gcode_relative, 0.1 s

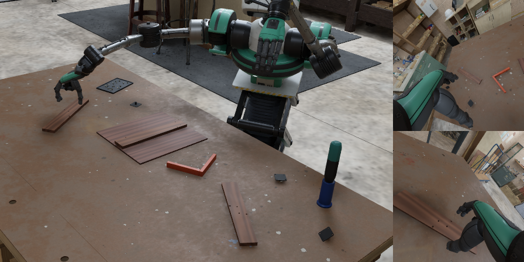R 536 -687 821, 0 0 -100, 7 -100 0, 74, tips 15 2 125, 24 91 126, 6 92 125, -9 40 66, -21 39 60. L 614 78 1137, 1 0 -100, -100 0 -1, 96, tips 15 12 123, 21 -106 124, 4 -106 125, -13 -107 122, -28 -104 102. Base. Camera 2202 348 1714, -85 -26 -47, -32 95 5

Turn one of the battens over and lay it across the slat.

T1 G91 G1 X0.3 Y-0.1 Z-2.5 A0.0 B0.0 C0.0 S74.1
